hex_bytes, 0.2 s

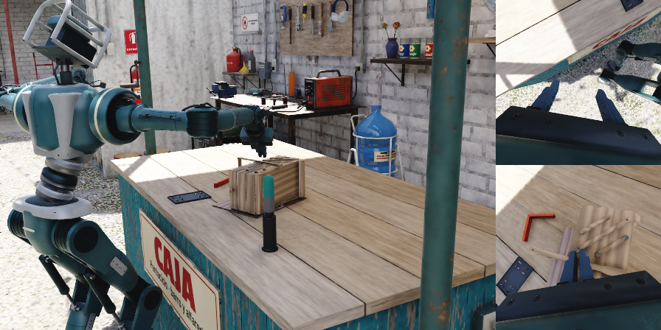R 39 411 1828, 18 78 60, 96 0 -30, 6. L -658 326 2193, 33 94 -9, -26 0 -96, 69. Base. Camera 599, -1 24 97, 100 3 0

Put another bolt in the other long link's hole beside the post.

827806825800800800FFF8008008008008008005E5800800800
